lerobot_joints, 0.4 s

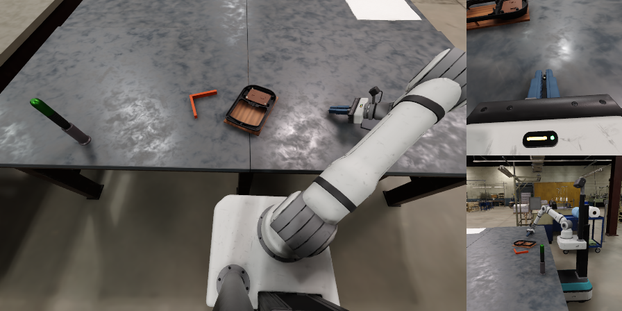R joints 46 57 86 60 77 36, 580 -267 25, 44 76 -47, 87 -50 0, 6. Torso joints 405. Base. Camera -11 152 658, 48 2 -88, 4 -100 0
{"j1.pos": 46.2, "j2.pos": 56.8, "j3.pos": 86.2, "j4.pos": 60.4, "j5.pos": 76.6, "j6.pos": 36.3, "grip.pos": 6, "t1.pos": 405.0, "forward.pos": 0.0, "left.pos": 0.0, "turn_left.pos": 0.0}

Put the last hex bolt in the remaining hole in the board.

{"j1.pos": 39.9, "j2.pos": 45.6, "j3.pos": 94.3, "j4.pos": 56.9, "j5.pos": 66.3, "j6.pos": 38.3, "grip.pos": 0, "t1.pos": 405.0, "forward.pos": 0.1, "left.pos": 0.0, "turn_left.pos": 0.0}
